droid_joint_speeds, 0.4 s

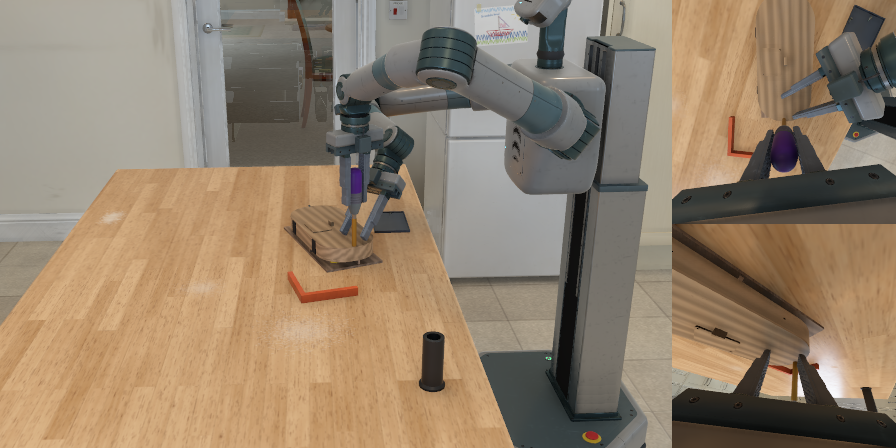R joints 82 19 -97 124 -143 63 -114, 539 124 832, 44 55 -71, -78 63 0, 50. L joints 125 34 -124 114 -67 67 7, 544 173 937, 1 -1 -100, -87 -50 0, 34. Torso joints 595. Base. Camera 646 1947 1562, -3 -93 -36, -100 4 -1

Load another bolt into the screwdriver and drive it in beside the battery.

[0.00, 0.00, 0.00, 0.00, 0.00, 0.00, 0.00, 0.61, 0.00, 0.00, 0.00, 0.00, 0.00, 0.00, 0.00, 0.81, 0.000, 0.000, 0.000, 0.000]
